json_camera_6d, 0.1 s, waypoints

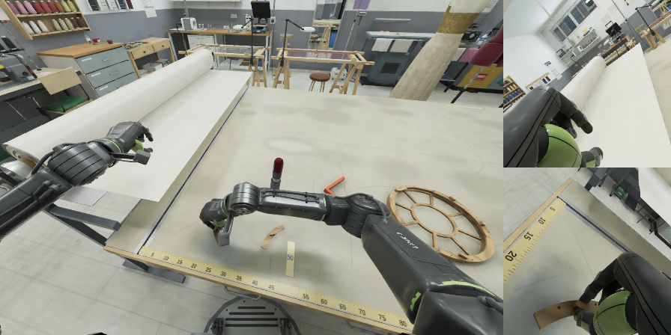R -123 204 574, -1 70 71, -96 -20 19, 0, tips 15 37 124, 16 57 125, 6 44 70, -10 40 62, -21 39 56. L -326 -75 535, -3 17 98, 3 98 -17, 10, tips 15 -29 124, 15 -64 125, 7 -44 74, -10 -40 66, -22 -39 59. Base. Head 0 45. Camera 1364, 0 -70 -71
{"right": {"position": [-0.123, 0.204, 0.574], "rotation": [-0.282, 0.684, -0.673, -0.959, -0.205, 0.194], "gripper": 0.000, "thumb": [0.015, 0.037, 0.124], "index": [0.016, 0.057, 0.125], "middle": [0.006, 0.044, 0.070], "ring": [-0.010, 0.040, 0.062], "little": [-0.021, 0.039, 0.056]}, "left": {"position": [-0.326, -0.075, 0.535], "rotation": [0.999, -0.029, 0.035, 0.035, 0.985, -0.170], "gripper": 0.010, "thumb": [0.015, -0.029, 0.124], "index": [0.015, -0.064, 0.125], "middle": [0.007, -0.044, 0.074], "ring": [-0.010, -0.040, 0.066], "little": [-0.022, -0.039, 0.059]}, "base": [0.000, 0.000, 0.000], "head": [0.001, 0.787]}

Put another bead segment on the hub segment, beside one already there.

{"right": {"position": [-0.122, 0.185, 0.556], "rotation": [-0.282, 0.678, -0.679, -0.959, -0.203, 0.196], "gripper": 0.001, "thumb": [0.016, 0.041, 0.122], "index": [0.017, 0.053, 0.123], "middle": [0.006, 0.044, 0.067], "ring": [-0.010, 0.042, 0.059], "little": [-0.021, 0.040, 0.054]}, "left": {"position": [-0.326, -0.075, 0.535], "rotation": [0.999, -0.033, 0.034, 0.038, 0.983, -0.180], "gripper": 0.010, "thumb": [0.015, -0.029, 0.124], "index": [0.015, -0.065, 0.125], "middle": [0.007, -0.044, 0.074], "ring": [-0.010, -0.040, 0.065], "little": [-0.022, -0.039, 0.059]}, "base": [0.000, 0.000, 0.000], "head": [0.007, 0.786]}
